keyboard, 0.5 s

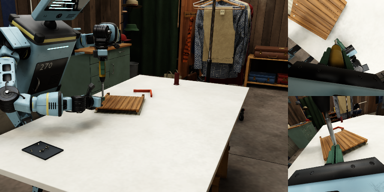R -223 460 1465, 42 16 90, 91 0 -42, 2. L -218 309 1473, -1 100 0, 23 0 -97, 34. Base. Camera 1328, 0 29 96, 100 -2 0

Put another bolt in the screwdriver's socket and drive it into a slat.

R> x2 L> f7 x10
